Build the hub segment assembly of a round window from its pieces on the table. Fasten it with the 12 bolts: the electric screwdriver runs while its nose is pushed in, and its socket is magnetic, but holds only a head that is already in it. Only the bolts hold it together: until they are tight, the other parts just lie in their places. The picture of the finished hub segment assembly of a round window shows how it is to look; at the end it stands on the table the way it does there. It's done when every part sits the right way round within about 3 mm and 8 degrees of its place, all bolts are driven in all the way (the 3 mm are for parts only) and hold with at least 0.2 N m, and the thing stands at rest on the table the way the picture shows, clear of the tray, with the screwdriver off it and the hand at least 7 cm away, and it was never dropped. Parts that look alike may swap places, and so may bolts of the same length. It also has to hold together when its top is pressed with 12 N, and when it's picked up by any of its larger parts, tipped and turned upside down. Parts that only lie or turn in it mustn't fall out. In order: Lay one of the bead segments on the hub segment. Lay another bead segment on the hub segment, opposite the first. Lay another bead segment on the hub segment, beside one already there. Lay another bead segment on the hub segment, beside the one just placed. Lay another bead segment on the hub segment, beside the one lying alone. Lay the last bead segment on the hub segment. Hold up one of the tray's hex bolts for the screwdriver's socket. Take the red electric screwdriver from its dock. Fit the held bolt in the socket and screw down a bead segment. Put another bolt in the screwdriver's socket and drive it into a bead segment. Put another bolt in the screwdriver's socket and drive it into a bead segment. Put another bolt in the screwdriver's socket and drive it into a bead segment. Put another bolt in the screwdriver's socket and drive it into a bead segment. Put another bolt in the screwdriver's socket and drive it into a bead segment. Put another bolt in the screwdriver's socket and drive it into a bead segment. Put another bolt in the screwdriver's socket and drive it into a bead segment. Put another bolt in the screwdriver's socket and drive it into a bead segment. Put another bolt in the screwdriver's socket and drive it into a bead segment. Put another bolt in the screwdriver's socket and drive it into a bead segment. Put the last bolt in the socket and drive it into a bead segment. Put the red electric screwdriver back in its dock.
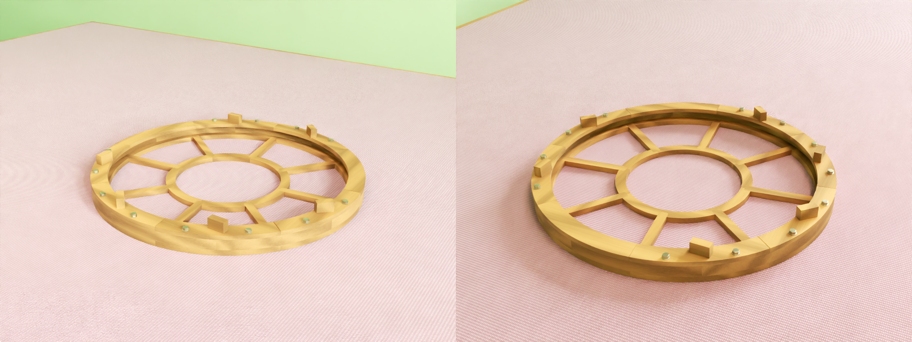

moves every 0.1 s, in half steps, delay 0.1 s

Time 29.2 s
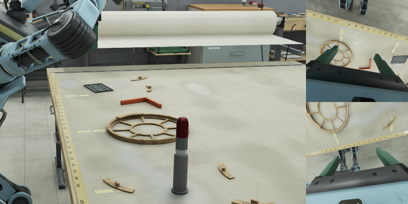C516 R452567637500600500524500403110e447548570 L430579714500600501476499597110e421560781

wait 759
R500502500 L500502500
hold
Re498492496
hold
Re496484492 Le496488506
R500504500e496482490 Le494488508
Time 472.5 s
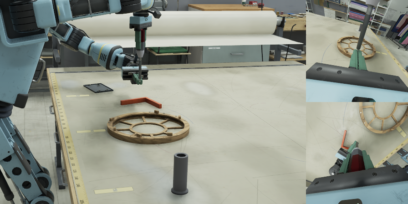C516 R489588755500600500466500406032e477533679 L489624755523514404403500477001e408592833

R500500502500436500500
R500498502500478500500
hold
hold
R500500500
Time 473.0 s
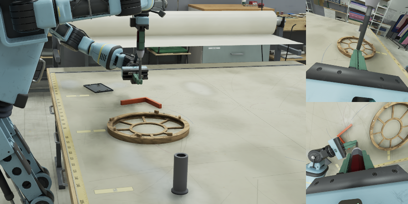C516 R489588756500600499516499401032e478535680 L489624755523514404403500477001e408592833

hold
hold
R500498500
hold
hold
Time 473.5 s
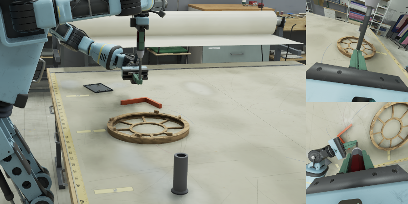C516 R489588755500600499516499401032e478535680 L489624755523514404403499477001e408592833

hold
hold
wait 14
L500500500500500500514
L500500500500500500510
hold
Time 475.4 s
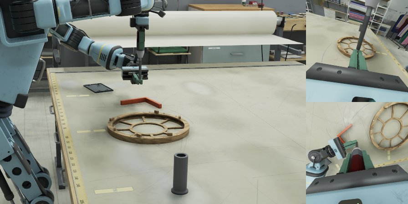C516 R489588756500600499516500401032e478535680 L489624755523514404403499477010e408592833

hold
hold
R500494500 L498500508
R500490496 L495500520
R505488478 L486500537504498508500
R510492456 L478502551507498518503
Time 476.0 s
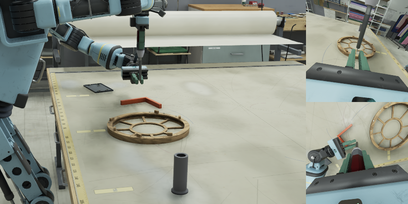C516 R489588755500600500516500401032e478534679 L488624757523514404403499477012e407592834

R515506433e515496431 L467508571515494533500
R514522414 L454514584522490547495
R504528404 L448516592526484557500
R490526402 L446516590528480559500
R476524401 L444518586528474559500e462422544
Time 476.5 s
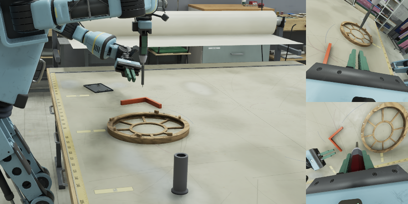C516 R492591737500600500516500401032e481535660 L479627776522536409410471467009e398579847

R466522402 L446518584530470557500
R460518406 L448516584530468555500
R456516410 L450518584530464553500
R454512412 L450516584532460551500
R452512412e472502413 L450516584532458547500
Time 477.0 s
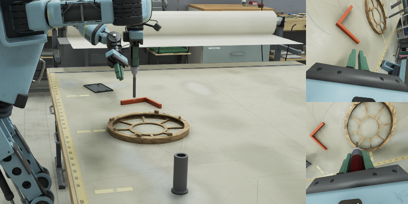C516 R483597711500600500516500401032e479538634 L465631799517569430447446434009e388561857

R450516414 L450514586532454543500
R449520416 L448516586534452541500
R453526424 L448516588534450537500
R459530432 L448518590537448532500
R468534449 L448522592537446528500e468484505
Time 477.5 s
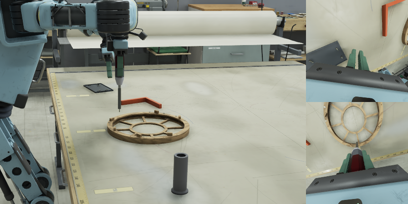C516 R470602689500600500516500401032e470541612 L451636823509592461502461408009e378553860

R479532467 L446524592535446523500
R491526484 L450528586533450519500
R496518494 L455532574529458513500
R498510498 L466538555522472509500
R500502500 L477540535514482505500
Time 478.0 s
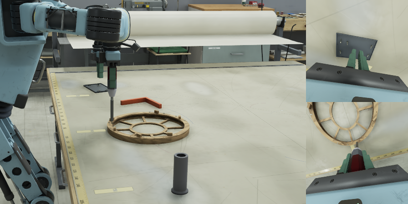C516 R465610680500600500516500401032e465545604 L437642846501600494549494413009e370551861

Re500492500 L489532518
L496520508502498500500
L498510502
hold
hold
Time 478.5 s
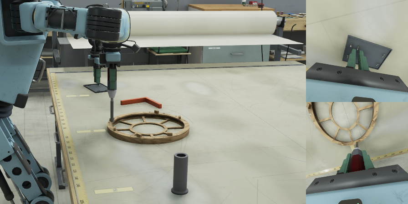C516 R465611680500600500516500401032e465545604 L434649851499600500556501417009e370553860

hold
hold
hold
hold
hold
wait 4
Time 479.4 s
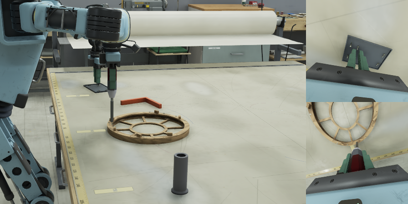C516 R465611680500600500516500401032e465545604 L434649851499600500556500417009e370553860

hold
hold
hold
hold
hold
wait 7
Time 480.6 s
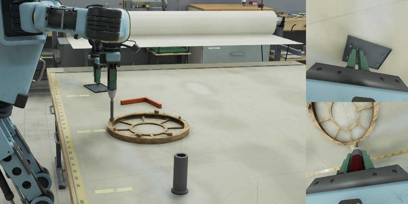C516 R465611680500600500516500401032e465545604 L434649851499600500556500417009e370553860

hold
hold
hold
hold
hold
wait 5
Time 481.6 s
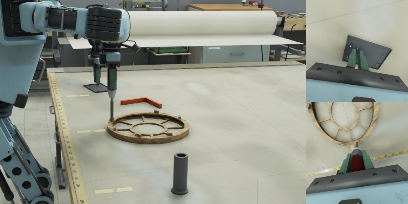C516 R465611680500600500516500401032e465545604 L434649851499600500556500417009e370553860

hold
hold
hold
hold
hold
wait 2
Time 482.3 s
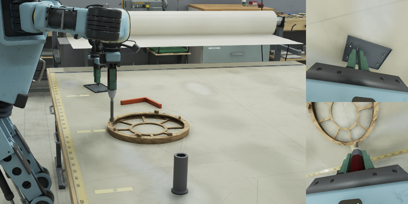C516 R465611680500600500516500401032e465545604 L434649851499600500556500417009e370553860

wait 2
R496502500 L500504500
R490506500 L500510498500498500500
R488510499 L500514498
R494510500 L500514500500498500500
R498506500 L500514500
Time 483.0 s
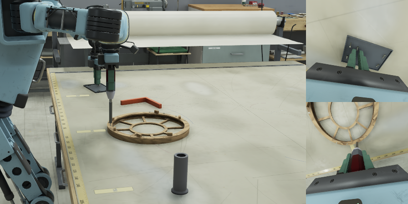C516 R464612680500600500516500401032e465546604 L434651850499600500557500418009e371553860

R500504500 L500512500
L500508500
L500506500
L500506500
hold
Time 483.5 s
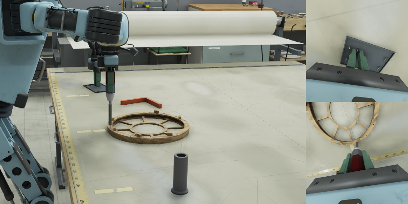C516 R464614680500600500516500401032e465546604 L434654850499600500557500418009e373554860

hold
L500502500500500500491
hold
R502500500
hold
hold
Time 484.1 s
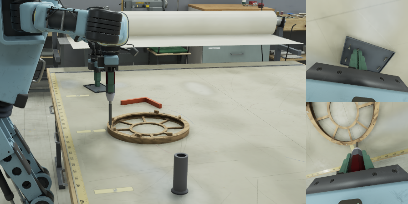C516 R464614680500600500516500401032e465546604 L434654850500600500557500418002e373554860

R498498500
R498498498
hold
R498498500
R498498502
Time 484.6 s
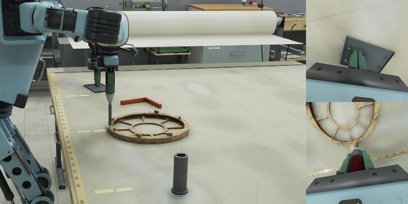C516 R464614680500600500516500401032e464547604 L434654850500600500557500418002e373554860

R500500504
R502500502
R502500500
R500500500
R498500500
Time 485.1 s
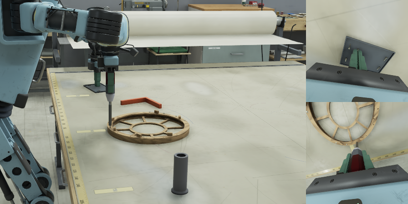C516 R464614680500600500516500401032e465547604 L434654850500600500557500418002e373554860

R498500500
hold
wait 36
R500500500 L498500500
R500508500 L500492500
R500514500 L502480498500502500500
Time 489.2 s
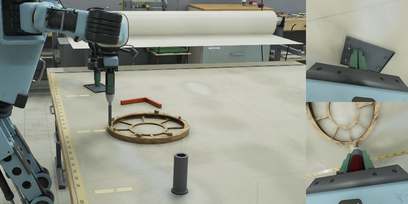C516 R464615680500600500516500401032e465547604 L434654850499600500557500418002e373554860

R500512500 L506468490496508500500
R498512500 L511462480490514502500
L517458471486522501500
R500510500 L522458461482528499500
L530464451478534499500
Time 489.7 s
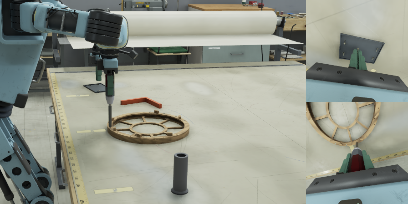C516 R463617680501600499516499401032e465548605 L437645846499600493546494412002e371552860

L536472445476538497500e534494497
L538478444474540495500
L536480445472540493500
R500510500 L534484443472538491500
L534484443472538489500
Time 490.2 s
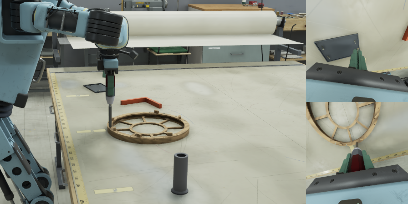C516 R464617680500600499516499401032e465548605 L446638831496595470512471405002e379552860

L536484445473538487500
L536486447473538485500
L536488449473536483500
L534490449473536483500
L534490449471534481500
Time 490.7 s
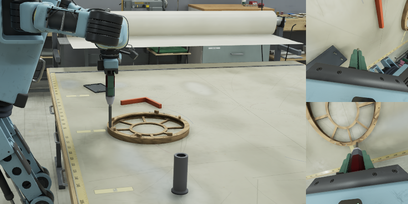C516 R464617680500600499516499401032e465548605 L455634817494586448476449418002e388555857

L532490449471534479500e537518488
R498510498 L532492449471532477500
L534490447471532475500
L534488447471530473500
L534488449471526473500
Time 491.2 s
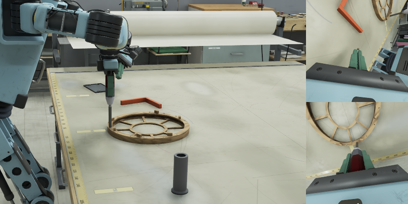C516 R463617680501600500516499401032e465549605 L464632803491570429442439446002e398562853

L532488451471526471500
R500510500 L532488451471524469500
L532488449471524469500
L534490449471522469500
L536490449471520467500
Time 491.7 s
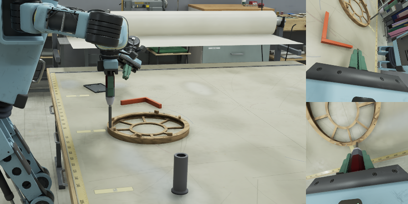C516 R464617680501600499516499401032e465549605 L473628789490552415417449479002e407570847

R500510500 L536490447469518467500
L538488444469516465500
L538488442471514465500e538530454
L534488441473512467500
R498510500 L530490441473510467500
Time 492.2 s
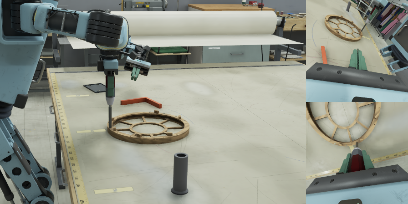C516 R464617680500600499516499401032e465549605 L483625775489530405403475504002e417580835

L528494443475506469500
R500510500 L522496447479504475500
L516500453487504485500
L510502458494502492500
L503502466498500496500
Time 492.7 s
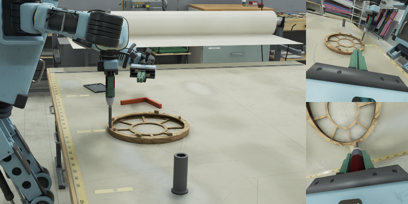C516 R464618680500600499516499401032e465549605 L489624760488515402401498512002e424587823

L501502474
L499502482
L500502490
L500502496
hold
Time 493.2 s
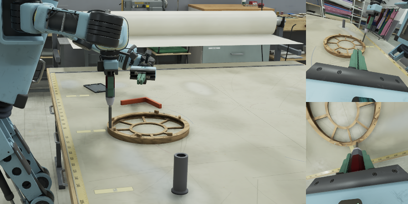C516 R464618680500600499516499401032e465549605 L489624755489515402401500512002e424589821

hold
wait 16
R502508500502500502500
R508502498502500508500
R516498499499500516500
R528500499499500526500e504494506
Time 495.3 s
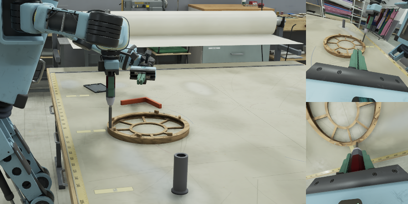C516 R464617680498600500516500401032e465549605 L489624755488515402401500512002e424589821

R536504500501500534500
R540508500500500538500
R540510502498500536500
R538510502499500534500
R532506501499500526500
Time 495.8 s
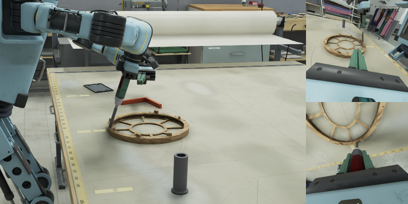C516 R474618680468595499515505401032e468550609 L489624755488515402401500512002e424588821

R522496501499500514500
R514480507
R517458523500500496500e511476516
R522444543500500492500
R521446567500500490500
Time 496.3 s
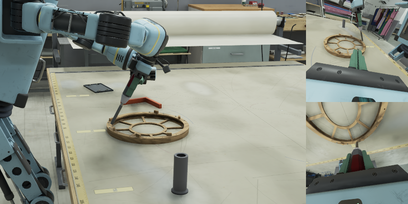C516 R480615682457590499515506401032e471549615 L489624755488515402401500512002e424588821

R517452581501500488500
R512456587501500484500
R512456589501500482500e523468569
R512458591501500482500
R512460591501500482500
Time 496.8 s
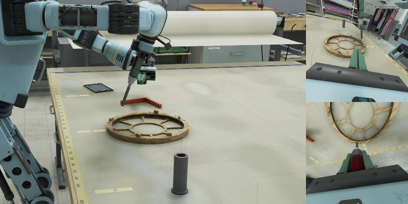C516 R484602703469595499516504401032e478542630 L489624755488515402401500512002e424588821

R512462589501500482500
R512458589501500482500
R510460591501500482500e505466582
R508460590501500482500
R508458588501500484500
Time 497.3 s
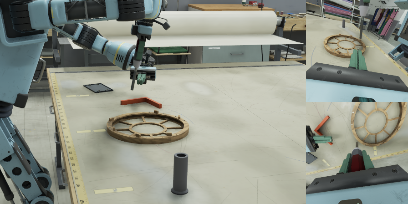C516 R488592727485599499516502401032e481534652 L489624755488515402401500512002e424589821

R508454586503500484500
R509464580503500486500
R509472572501500488500
R507486560
R504500544500500496500
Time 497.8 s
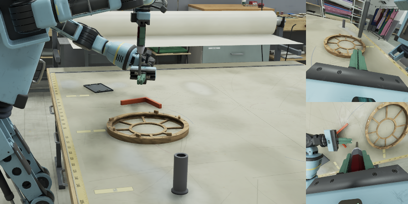C516 R490582750498600500516500401032e478528674 L489624755488515402401500512002e424589821

R503508524
R502510506
R500506500
hold
hold
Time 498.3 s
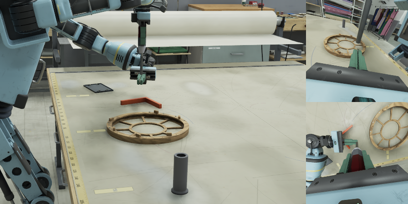C516 R490583756500600500516500401032e477529680 L489624755488515402401500512002e424589821

hold
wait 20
R496504498
R492512498
R492516498
R496516500e500500500
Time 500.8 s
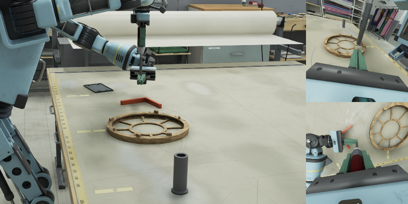C516 R490585755500600500516500401032e477530680 L489624755488515402401500512002e424589821

R500512500
R500508500500502500500
R500504500500534500500
R500502500500580500500
R500500500500610500500
